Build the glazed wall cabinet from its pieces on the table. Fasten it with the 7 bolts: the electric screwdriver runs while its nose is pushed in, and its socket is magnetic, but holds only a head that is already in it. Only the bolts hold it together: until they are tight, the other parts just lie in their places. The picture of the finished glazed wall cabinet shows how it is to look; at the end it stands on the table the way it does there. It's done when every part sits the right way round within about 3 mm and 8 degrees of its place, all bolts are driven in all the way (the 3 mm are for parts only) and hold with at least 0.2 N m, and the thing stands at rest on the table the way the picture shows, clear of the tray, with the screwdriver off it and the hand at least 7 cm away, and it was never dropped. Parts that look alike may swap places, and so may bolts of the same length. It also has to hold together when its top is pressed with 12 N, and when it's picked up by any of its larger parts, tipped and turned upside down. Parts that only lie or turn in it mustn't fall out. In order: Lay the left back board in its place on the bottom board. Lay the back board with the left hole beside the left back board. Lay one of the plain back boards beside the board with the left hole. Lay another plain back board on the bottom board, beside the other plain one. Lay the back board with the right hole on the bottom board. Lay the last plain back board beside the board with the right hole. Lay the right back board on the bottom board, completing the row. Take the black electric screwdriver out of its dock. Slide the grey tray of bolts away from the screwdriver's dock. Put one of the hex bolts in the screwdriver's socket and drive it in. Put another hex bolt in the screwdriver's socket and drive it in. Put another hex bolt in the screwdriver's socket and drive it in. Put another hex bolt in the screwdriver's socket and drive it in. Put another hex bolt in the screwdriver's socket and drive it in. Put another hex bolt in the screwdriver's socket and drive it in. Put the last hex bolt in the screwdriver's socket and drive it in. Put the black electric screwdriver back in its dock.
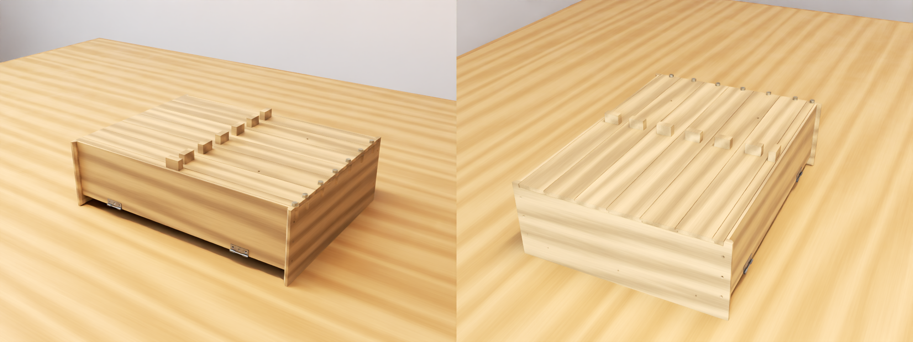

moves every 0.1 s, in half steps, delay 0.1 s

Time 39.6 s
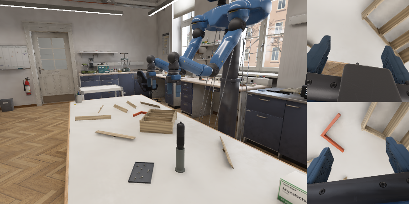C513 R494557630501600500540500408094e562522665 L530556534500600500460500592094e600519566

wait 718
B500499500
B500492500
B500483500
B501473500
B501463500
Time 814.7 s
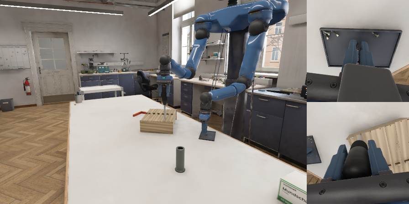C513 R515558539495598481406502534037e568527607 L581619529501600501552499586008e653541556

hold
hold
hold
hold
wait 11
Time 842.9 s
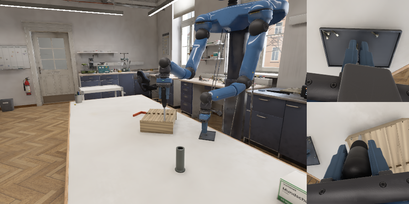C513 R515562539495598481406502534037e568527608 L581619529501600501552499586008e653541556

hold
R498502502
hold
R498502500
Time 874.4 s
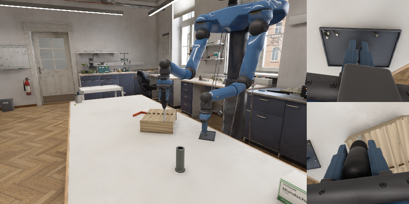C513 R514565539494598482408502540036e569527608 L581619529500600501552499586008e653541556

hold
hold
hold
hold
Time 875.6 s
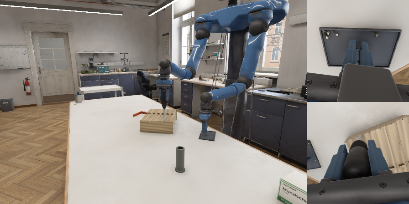C513 R514565539494598482408502540036e569527608 L581619529500600501552499586008e653541556

hold
hold
hold
hold
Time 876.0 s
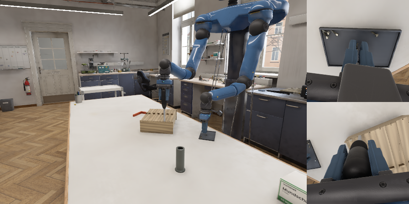C513 R514565539494598482408502540036e569527608 L581619529500600501552499586008e653541556

hold
hold
hold
hold
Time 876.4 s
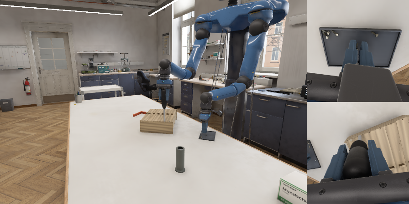C513 R514565539494598482408502540036e569527608 L581619529500600501552499586008e653541556

hold
hold
hold
hold
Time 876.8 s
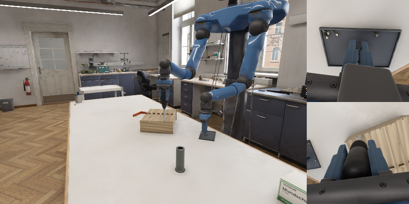C513 R514565539494598482408502540036e569527608 L581619529500600501552499586008e653541556

hold
hold
hold
hold
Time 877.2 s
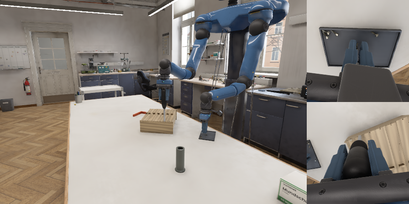C513 R514565539494598482408502540036e569527608 L581619529500600501552499586008e653541556

hold
hold
hold
hold
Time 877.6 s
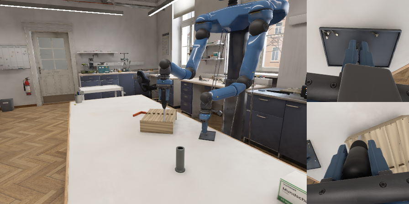C513 R514565539494598482408502540036e569527608 L581619529500600501552499586008e653541556

hold
hold
hold
hold
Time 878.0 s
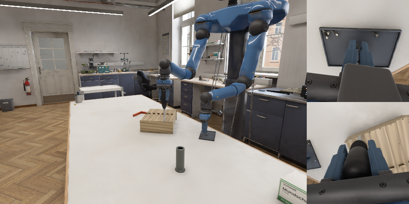C513 R514565539494598482408502540036e569527608 L581619529500600501552499586008e653541556

hold
hold
hold
hold
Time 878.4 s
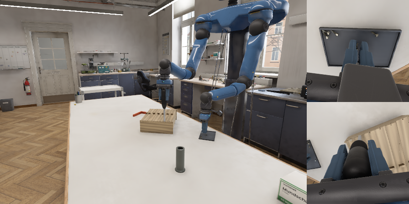C513 R514565539494598482408502540036e569527608 L581619529500600501552499586008e653541556

hold
hold
hold
hold
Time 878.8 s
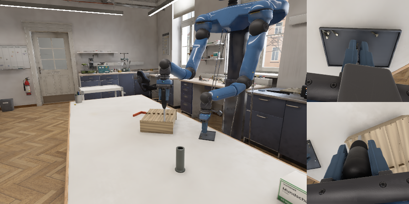C513 R514565539494598482408502540036e569527608 L581619529500600501552499586008e653541556

hold
hold
hold
hold
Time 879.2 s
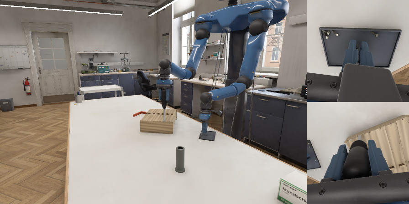C513 R514565539494598482408502540036e569527608 L581619529500600501552499586008e653541556

hold
hold
hold
hold
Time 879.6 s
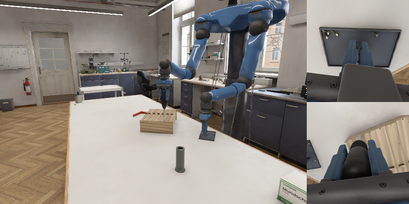C513 R514565539494598482408502540036e569527608 L581619529500600501552499586008e653541556

hold
hold
hold
hold
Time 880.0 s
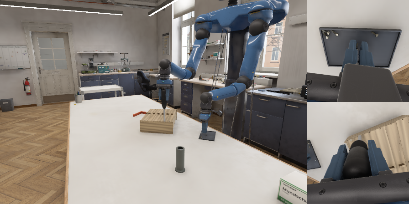C513 R514565539494598482408502540036e569527608 L581619529500600501552499586008e653541556

hold
R504510504496500502500 L498506500
R509502513491500505500 L498516500
R514502521485500511500 L498518500
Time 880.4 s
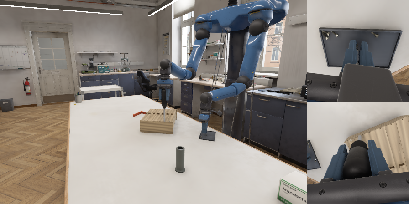C513 R515564540492597479408501540036e571529610 L581620529501600501552499586008e652541556

R521504532479500514500 L500514500
R525506536474500518500 L500512500
R524510538474500518500 L500512500
R519510530481500514500 L500508500
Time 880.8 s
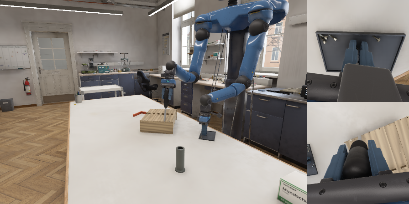C513 R520565547479589460409496540036e584539626 L581623529501600501552499586008e652540556

R514508519489500509500 L498504500500500500492
R507500509496500504500
R500488500
R498472496502498498500
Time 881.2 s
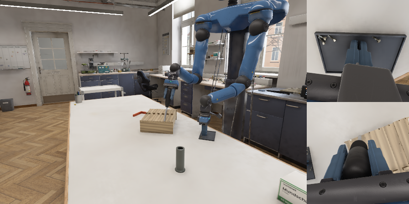C513 R522565550475586455409494540036e589541631 L581624529501600501552499586002e651540556

R501458494500494500500 L500502500
R518462500495474506500
R540470504493450509500
R555480511493438511500
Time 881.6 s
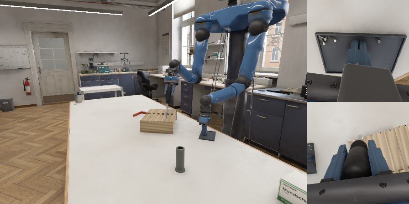C513 R526557550482584449403492521036e588541632 L581624529501600501552499586001e651540556

R559484516493434513500
R564492520491432513500
R572500521487432513500
R578506525485434513500
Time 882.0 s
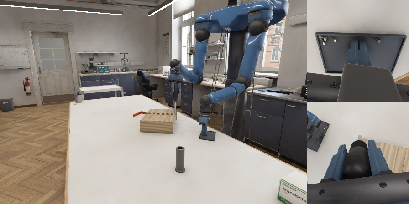C513 R540556554503579439406482473036e593542638 L581624529501600501552499586001e651540556

R579508532483434512500
R567510531483446508500
R552508519485462505500
R531506509492478503500
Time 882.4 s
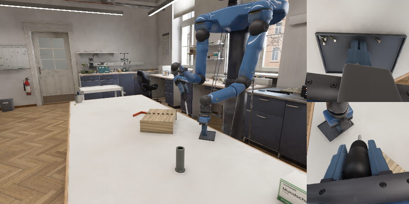C513 R555558559523572435425471441036e600543645 L581624529501600500552499586001e651540556

R512502503
hold
R500498500
hold
hold
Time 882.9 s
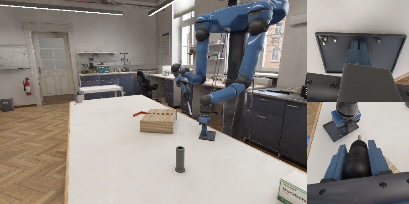C513 R557558560525572435427470439036e601543645 L581624529501600501552499586001e651540556

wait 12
L502486500
L502466500
L496458502502488502500
L491464505508472503500
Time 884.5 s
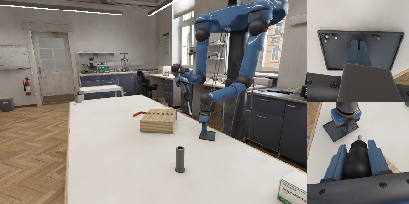C513 R557558560525572435427470439036e601543645 L581619529500600501551499586001e653541557

L487472505514456503500
L484480504518444504500
L481484506520440502500
L481486506522440500500
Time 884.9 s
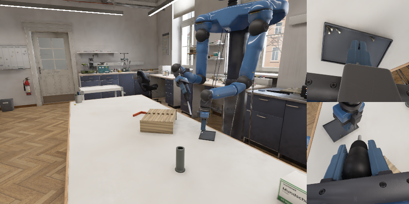C513 R557558560525572435427470439036e601543645 L578613530496599511517490598001e652540555

L481484506522438498500
L481484506524440496500
L481484506525440492500
L481482506525440490500
